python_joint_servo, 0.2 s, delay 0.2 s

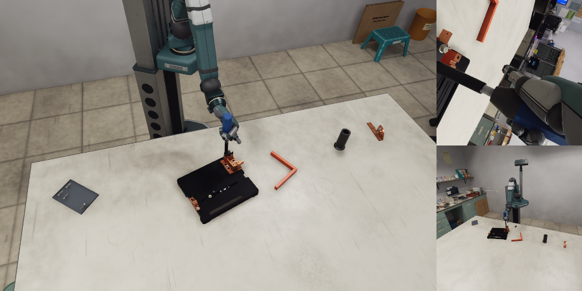R joints 53 32 125 -48 -75, 394 -495 187, -4 -91 -40, 100 -5 0, 0, tips 66 96 79, 21 33 81, 5 27 67. Torso joints 606. Base. Camera 589 -1201 1047, -18 62 -76, 96 29 0
arm.servo_j([0.929, 0.551, 2.190, -0.839, -1.314])
arm.gripper.move(0.000)
arm.move_thumb(0.066, 0.096, 0.079)
arm.move_index(0.021, 0.033, 0.081)
arm.move_middle(0.005, 0.027, 0.067)
torso.move(0.606)
base.move(0.000, 0.000, 0.000)

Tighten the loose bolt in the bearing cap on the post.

arm.servo_j([0.929, 0.522, 2.196, -0.818, -1.308])
arm.move_thumb(0.065, 0.095, 0.080)
arm.move_index(0.021, 0.032, 0.071)
arm.move_middle(0.005, 0.032, 0.058)
